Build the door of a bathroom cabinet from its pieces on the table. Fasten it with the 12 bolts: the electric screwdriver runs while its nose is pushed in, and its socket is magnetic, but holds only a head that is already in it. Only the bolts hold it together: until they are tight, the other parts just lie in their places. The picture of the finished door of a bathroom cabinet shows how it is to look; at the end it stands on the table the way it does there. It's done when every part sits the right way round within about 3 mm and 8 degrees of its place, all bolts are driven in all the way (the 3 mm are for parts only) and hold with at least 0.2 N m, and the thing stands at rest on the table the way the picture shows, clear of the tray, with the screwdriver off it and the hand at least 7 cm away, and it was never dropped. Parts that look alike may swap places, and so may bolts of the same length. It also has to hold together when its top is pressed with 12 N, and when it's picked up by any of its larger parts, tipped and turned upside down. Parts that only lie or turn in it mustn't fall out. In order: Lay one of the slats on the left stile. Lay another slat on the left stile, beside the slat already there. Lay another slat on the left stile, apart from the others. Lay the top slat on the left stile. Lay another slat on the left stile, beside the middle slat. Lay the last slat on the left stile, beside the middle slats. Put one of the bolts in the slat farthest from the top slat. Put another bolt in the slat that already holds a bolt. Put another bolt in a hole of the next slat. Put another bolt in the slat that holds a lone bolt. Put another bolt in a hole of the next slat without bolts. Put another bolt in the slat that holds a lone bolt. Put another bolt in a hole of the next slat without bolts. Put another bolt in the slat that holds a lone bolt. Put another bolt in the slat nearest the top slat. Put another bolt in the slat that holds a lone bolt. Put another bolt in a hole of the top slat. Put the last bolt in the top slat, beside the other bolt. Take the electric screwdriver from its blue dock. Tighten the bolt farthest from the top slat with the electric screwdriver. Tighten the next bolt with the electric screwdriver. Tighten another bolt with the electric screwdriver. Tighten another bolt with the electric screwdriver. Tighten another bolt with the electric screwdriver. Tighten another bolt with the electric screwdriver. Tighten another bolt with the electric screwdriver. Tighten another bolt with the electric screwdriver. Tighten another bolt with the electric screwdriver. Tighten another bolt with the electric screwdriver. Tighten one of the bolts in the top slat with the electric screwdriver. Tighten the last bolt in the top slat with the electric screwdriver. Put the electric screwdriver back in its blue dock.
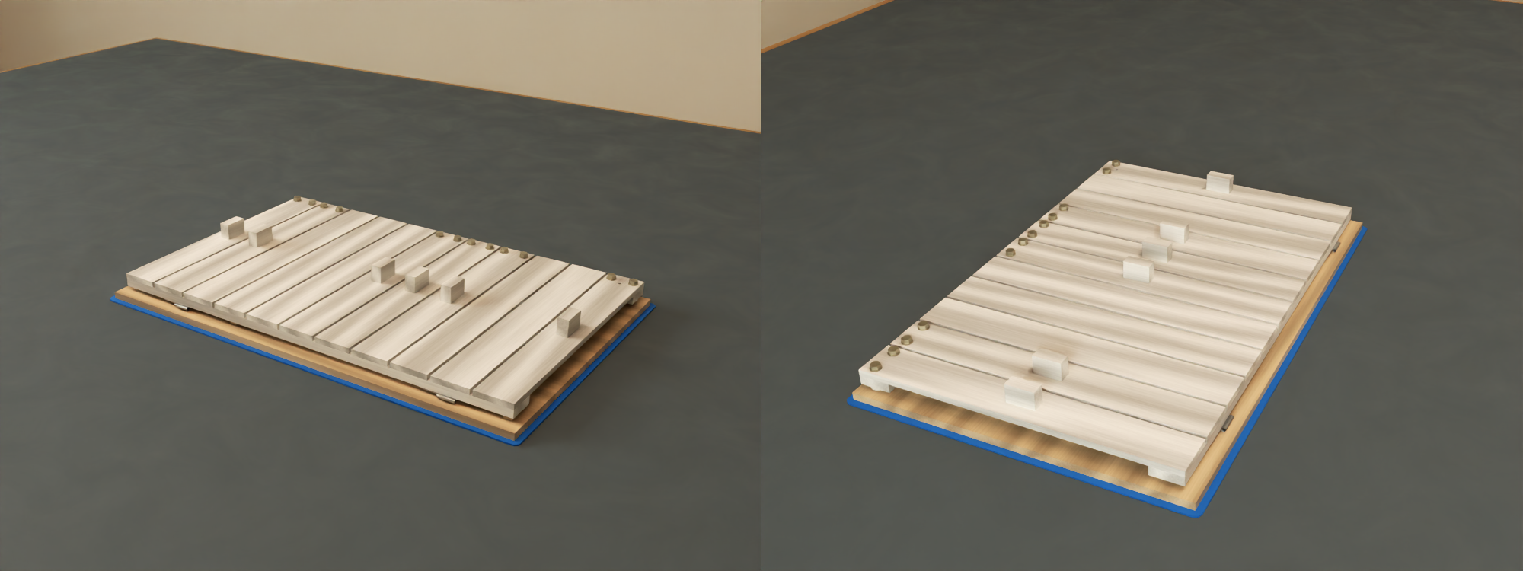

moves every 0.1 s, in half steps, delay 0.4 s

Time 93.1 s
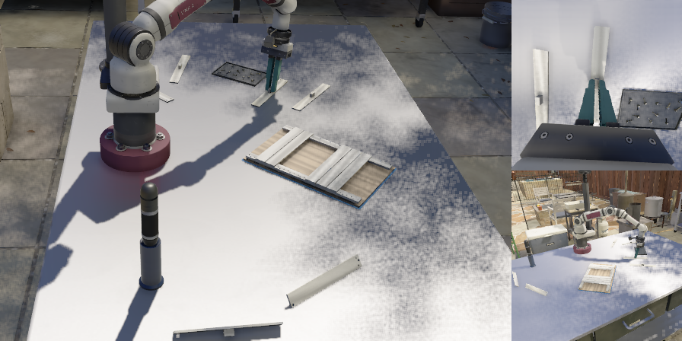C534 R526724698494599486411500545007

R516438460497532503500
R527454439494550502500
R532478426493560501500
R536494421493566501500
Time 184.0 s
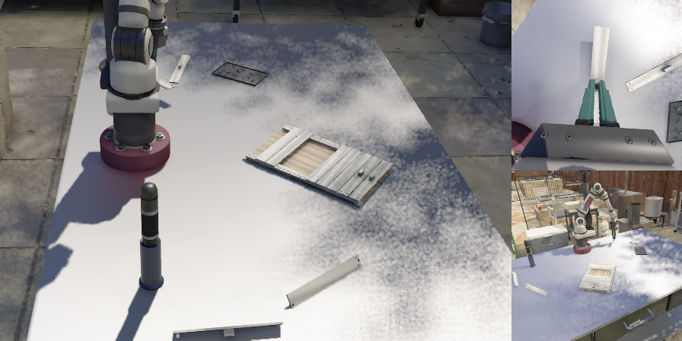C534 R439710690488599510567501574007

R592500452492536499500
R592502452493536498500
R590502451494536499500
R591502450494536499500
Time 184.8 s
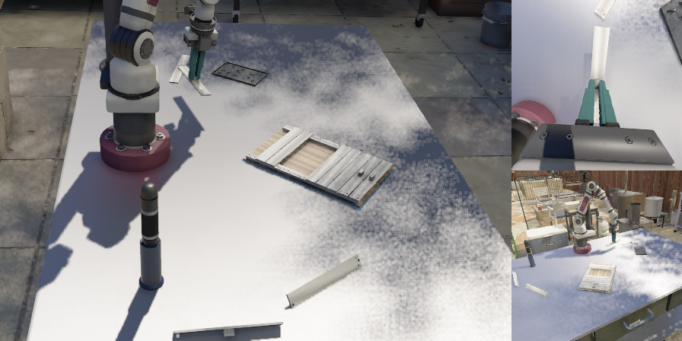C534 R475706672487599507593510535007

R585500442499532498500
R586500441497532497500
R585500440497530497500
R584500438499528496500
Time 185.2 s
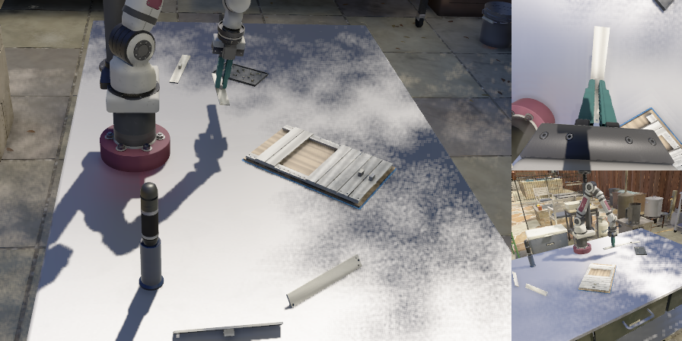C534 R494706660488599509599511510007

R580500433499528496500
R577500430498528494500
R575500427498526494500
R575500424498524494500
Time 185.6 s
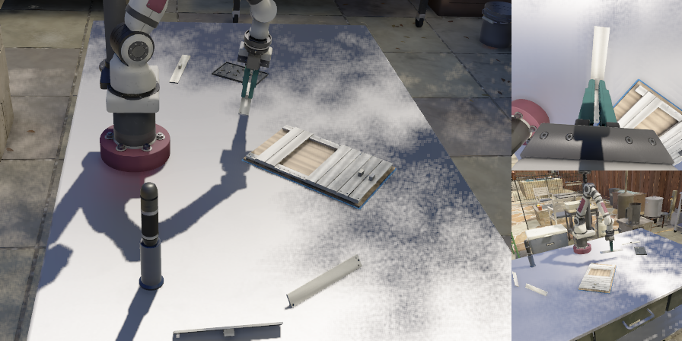C534 R514706647491599512598511485007

R572502421498522494500
R570502421499522493500
R570500421499522493500
R570498421498520491500
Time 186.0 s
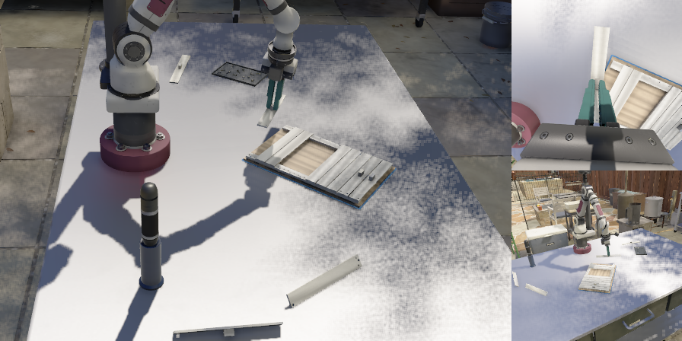C534 R530706632496599514594508467007

R565508425498516491500
R556520433498514491500
R543536451498510494500
R525548471498506494500
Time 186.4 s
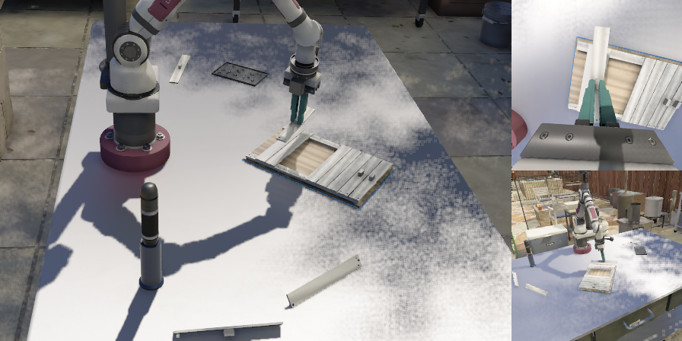C534 R543706618501599514589505454007

R513548487
R503540495499502498500
R502524499
hold
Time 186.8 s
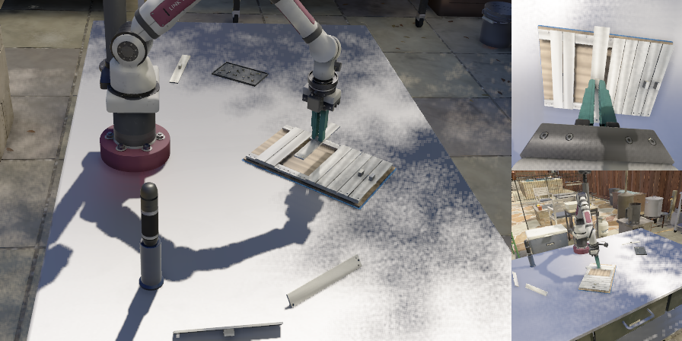C534 R553711606506599513585502447007

hold
hold
hold
hold
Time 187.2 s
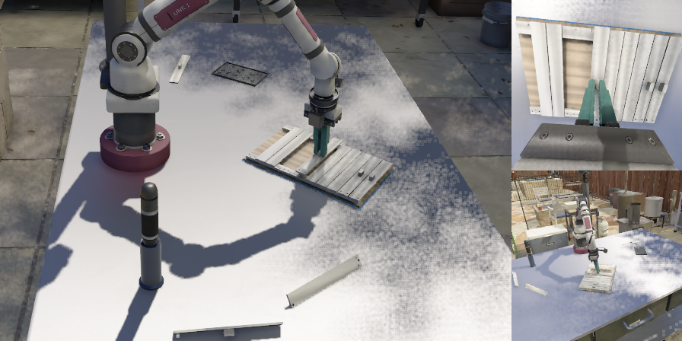C534 R554718605508599513584500446007

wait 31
R500502500
R500506500
R500510500
R500510500500498500500
R500508500
R500506500
R500506500
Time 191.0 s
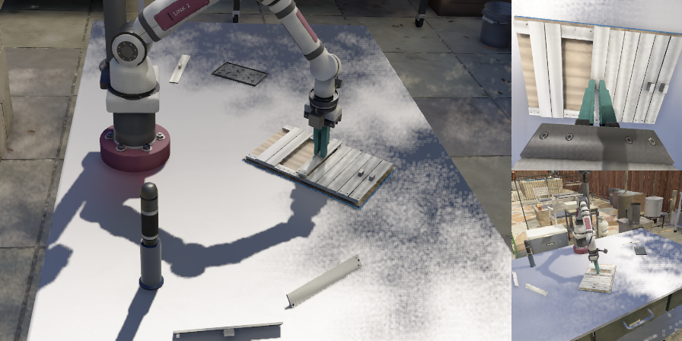C534 R554719605508599513584500446007

hold
hold
hold
hold
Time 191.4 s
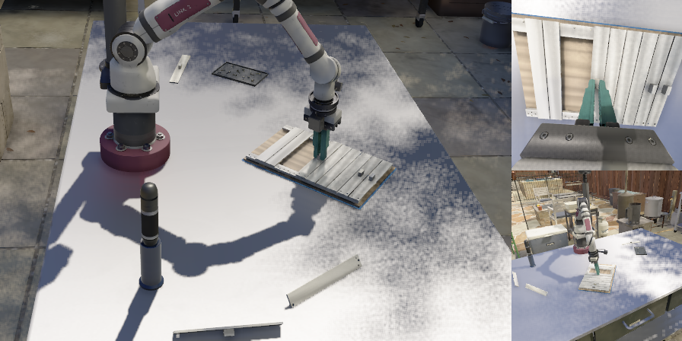C534 R554721605507599512584501446007

hold
hold
hold
hold
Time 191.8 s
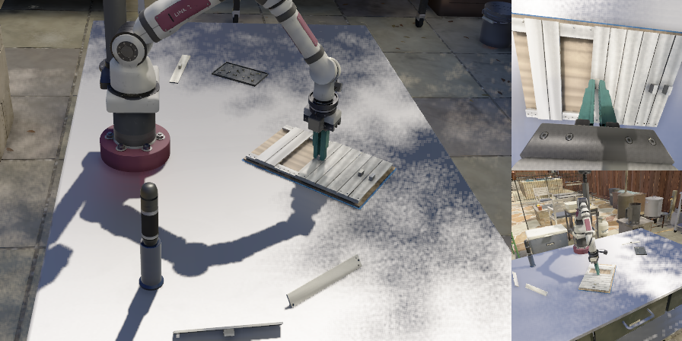C534 R554721605508599513584501446007

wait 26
R500502500500500500515
R500502500500500500513
hold
hold
hold
hold
hold
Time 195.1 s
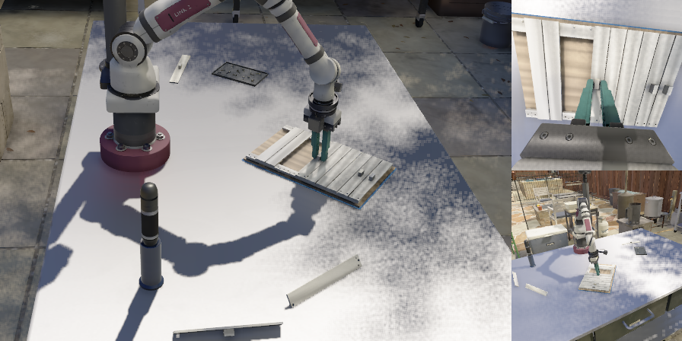C534 R554721605507599513584501446022

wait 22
R500496500500500500503
R500484500
R500468500
R498448504
R492440515498494501500
R473454543499484506500
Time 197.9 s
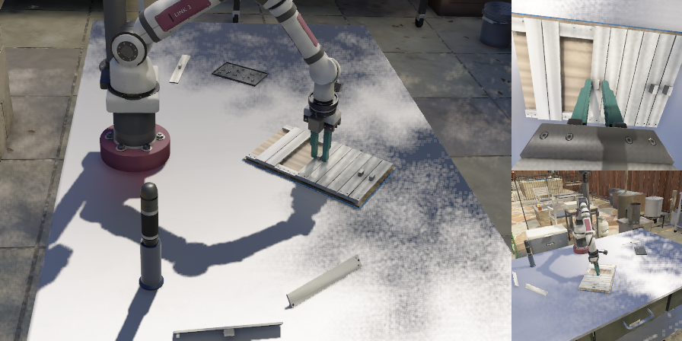C534 R554720605508599513584500446023

R458474569499474508500
R450488583498468510500
R445496587498464510500
R445498587498462510500
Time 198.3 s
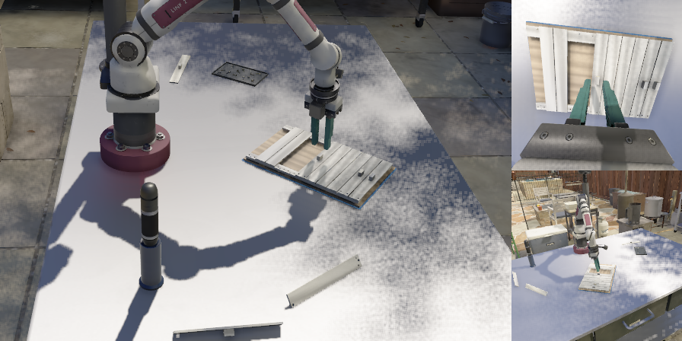C534 R553709607507599512586500449023

R447500586499462508500
R445500587499464508500
R445500585499462508504
R449500582498462507500
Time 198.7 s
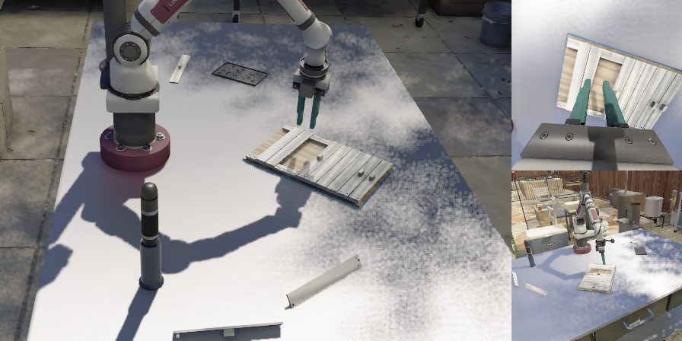C534 R542707624498599511595505470023

R447500580499462506500
R448500578499462506500
R446498576500464503500
R446500576500464503500
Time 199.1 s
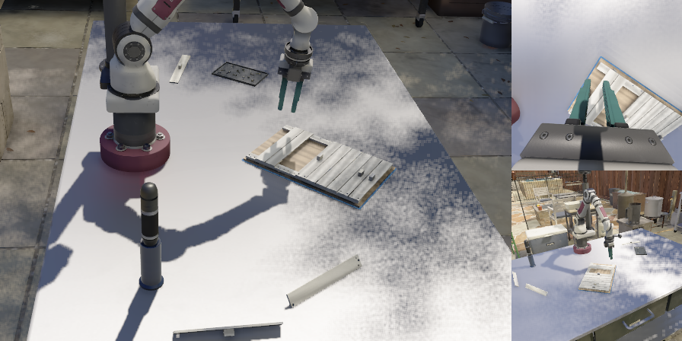C534 R531707642491599507600509497023

R448500575500462503500
R448500575500462503500
R445500575501462502500
R445500575500462500500
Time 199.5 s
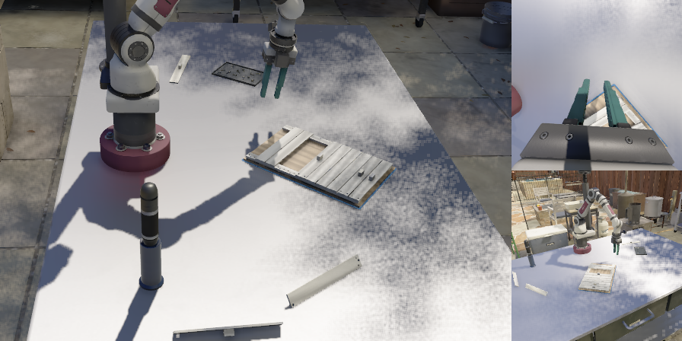C534 R520706658488599502596512524027

R442500574500462500500
R439502574503462500500
R438502572503462500503
R436500574502462499500
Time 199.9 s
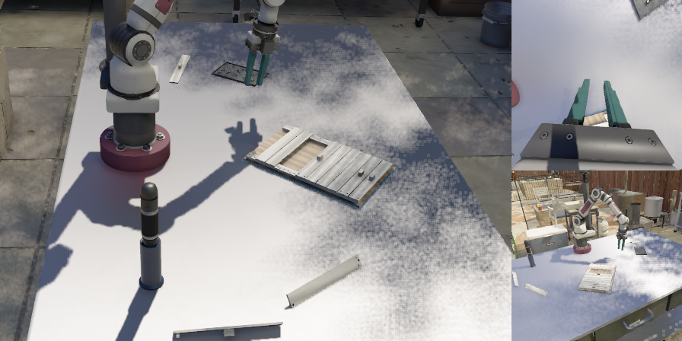C534 R508706673487599497586513549027

R434500573503462497500
R431500573504462499500
R430500572504462499500
R427500571506464498500
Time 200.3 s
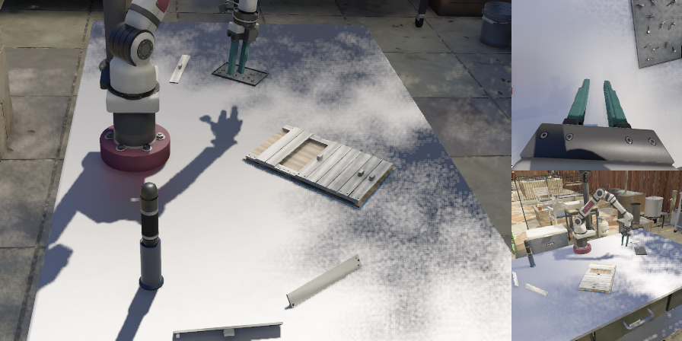C534 R496706688490599493569512571030

R424500574506464498500
R424500574506464498500
R427502574507466496500
R427508574510468497500
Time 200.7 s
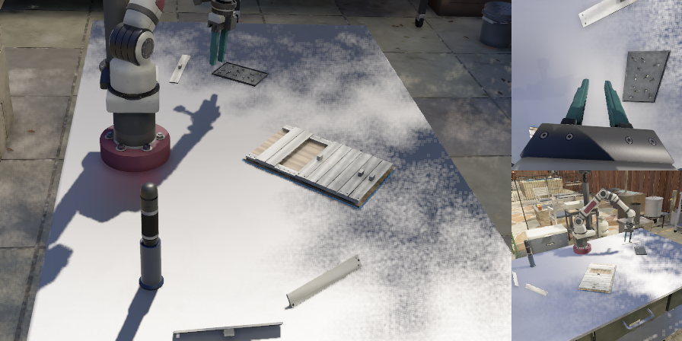C534 R482706703494600492547510588030

R434518565509472498500
R452538548507480499500
R470552530506488501500
R487548516506494501500
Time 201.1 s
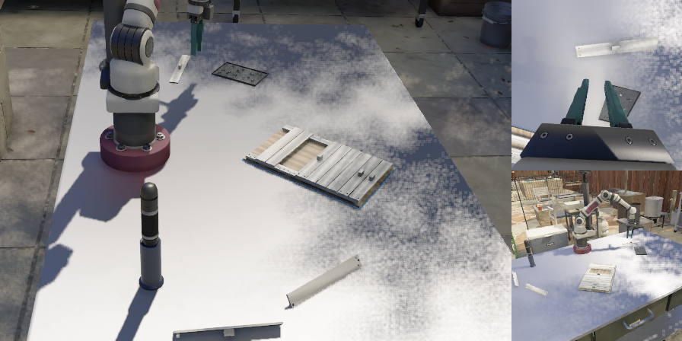C534 R466706719499600495524505597030

R496534508
R500518503
R500506500
hold
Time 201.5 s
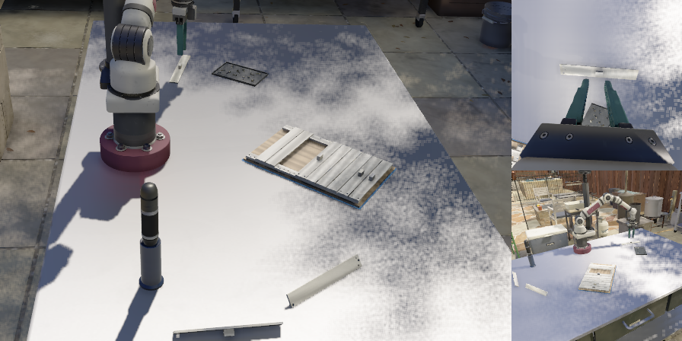C534 R458714728501600498511501599030

hold
hold
hold
hold
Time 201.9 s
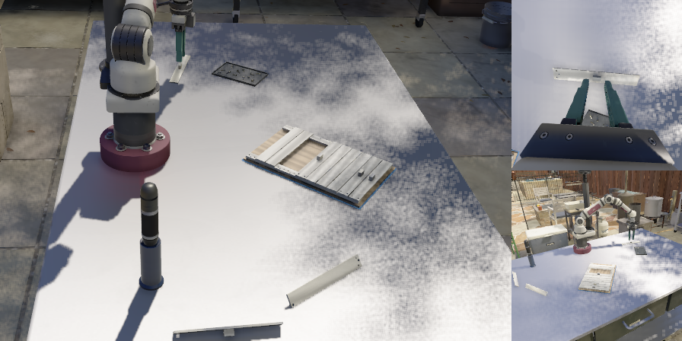C534 R457718728501600500511500599030

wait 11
R500506500
R500514500
R500520500
R500524500499498498500
R500524500
R499520498500500500500
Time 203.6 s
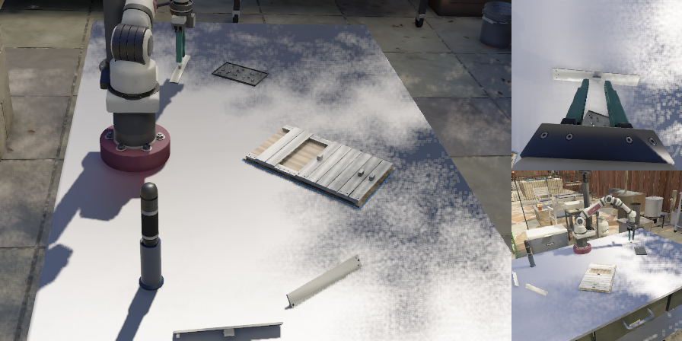C534 R457720728501600500511500599030

R500512500
R500506500
hold
hold
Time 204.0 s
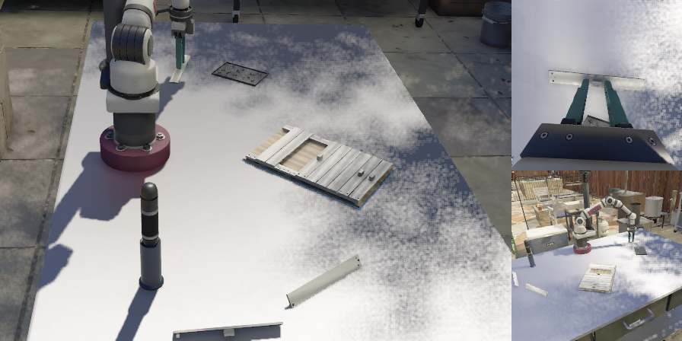C534 R457724728501600499510501599030

hold
hold
hold
hold
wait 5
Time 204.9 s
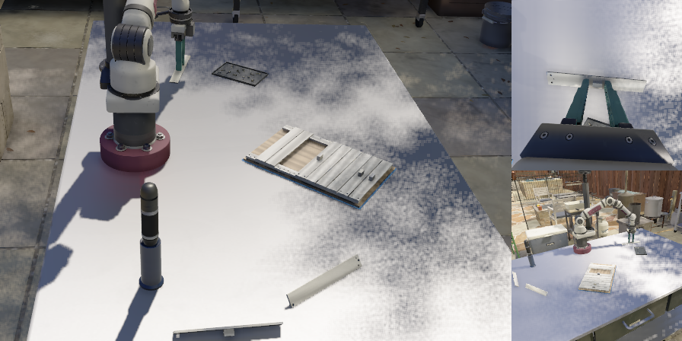C534 R457725728501600499510501599030

hold
hold
hold
hold
hold
R500500500500500500470
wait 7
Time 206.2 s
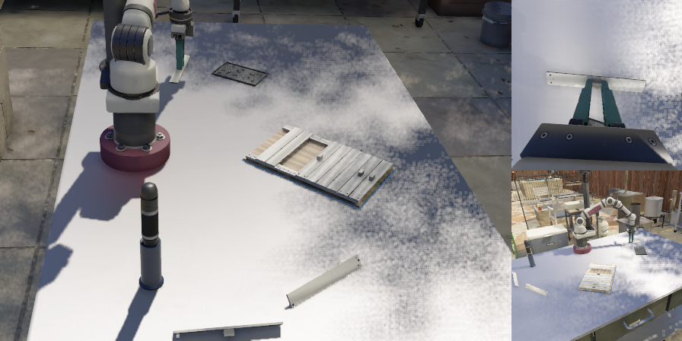C534 R457725728501600499510500599017

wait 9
R500498500
R500486500
R500472500
R502450499
R503436495497500500500
R516434476496500501500
R530446454493500501500
R540466433491500502500
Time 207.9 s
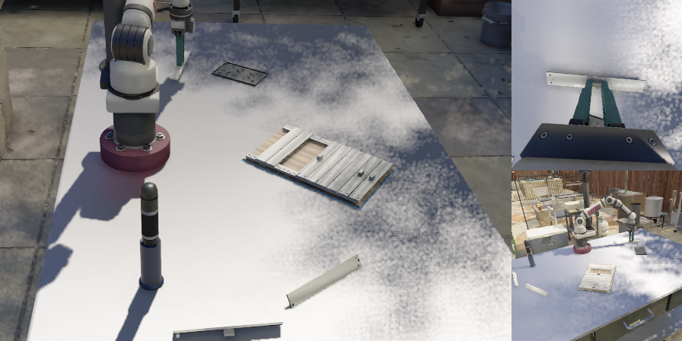C534 R457717728501600500510500599017

R549486418488500502500
R554498411488500502500
R554500411490502503500
R554500411491504502500
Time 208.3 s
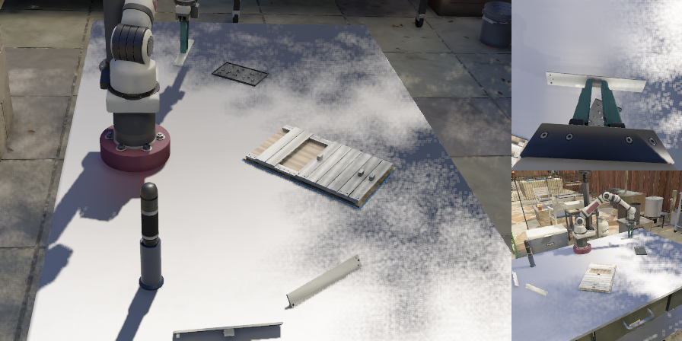C534 R463707719500600497510503599017

R556500411493504501500
R558500413494506502500
R558498413494508502500
R555498413494510502500
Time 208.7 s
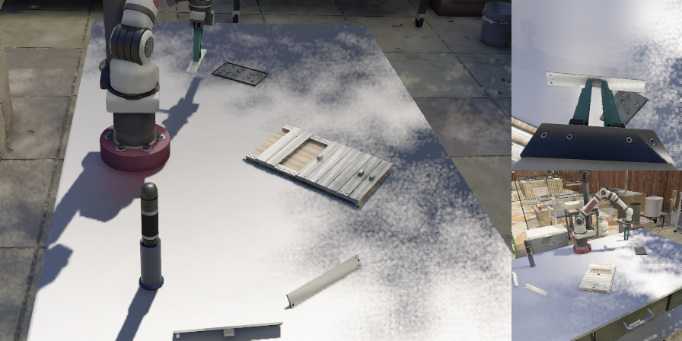C534 R476706699497600491512509599017

R553500414497512503500
R555500413498514501500
R555500413499514498500
R555500413499516498500
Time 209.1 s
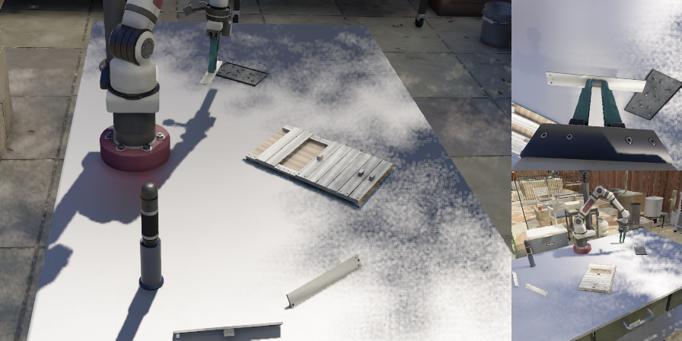C534 R486706683494599490516511598017

R556500414500518500500
R556500414500518497500
R556500414502518496500
R557500416502518493500
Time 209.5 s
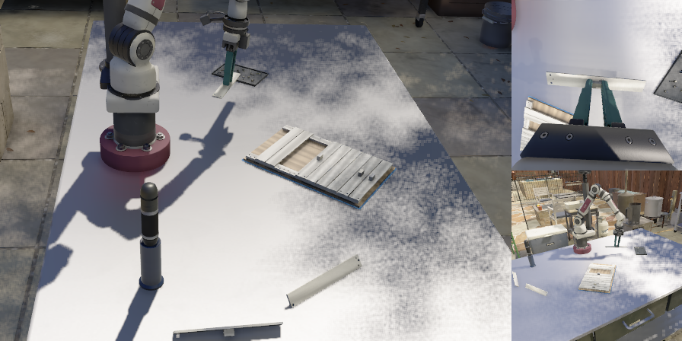C534 R497706664492599492527510596017

R557500416502518493500
R557500416501518492500
R557504416501518492500
R552514422499514490500
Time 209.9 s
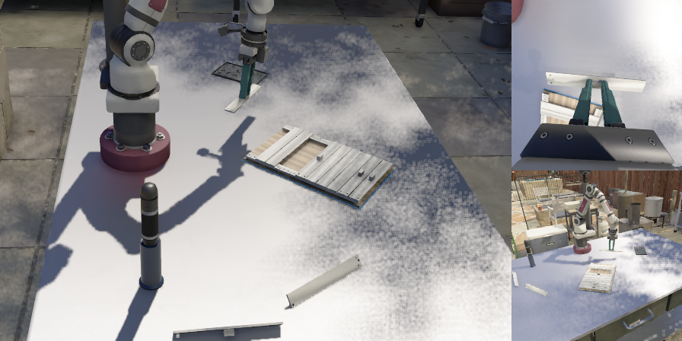C534 R511706644493600497541506591017

R543526433499512490500
R530540454499508493500
R516550476499504496500
R508546491
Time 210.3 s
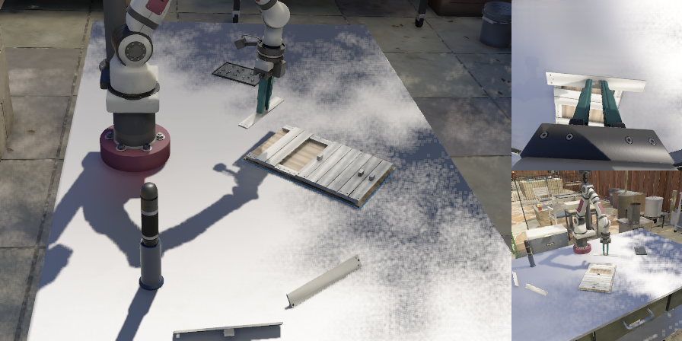C534 R521707630497600499551502586017

R505534496
R502518499
hold
hold
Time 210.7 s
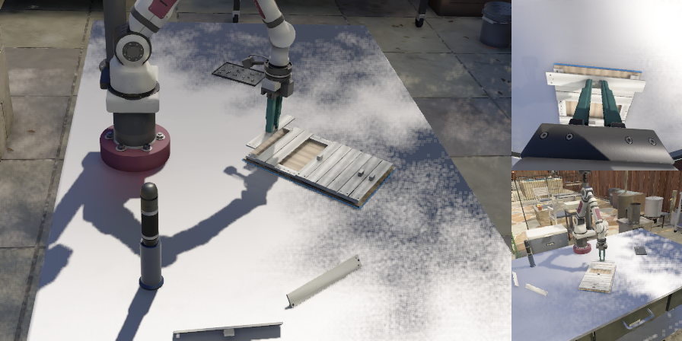C534 R525716623500600499554501584017

R500500500
hold
hold
hold
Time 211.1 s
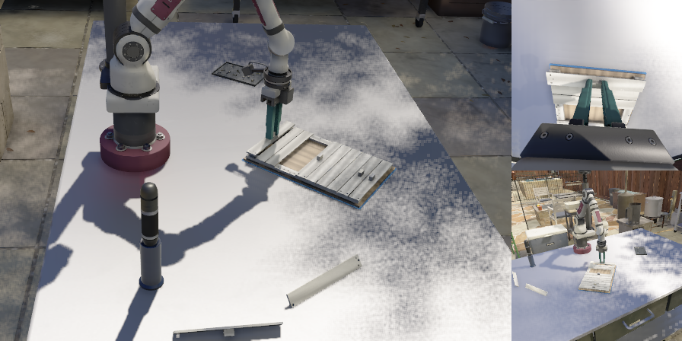C534 R525719623500600499554500584017

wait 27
R500504500
R500510500
R501510502
R500508503
R498506501
R500506500
R500504500
hold
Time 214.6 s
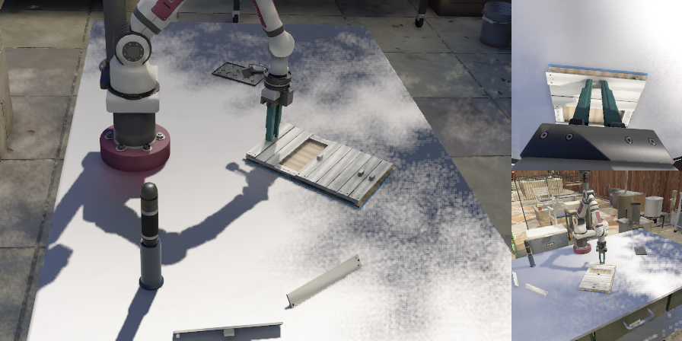C534 R525720623500600499554500584017

hold
hold
hold
hold
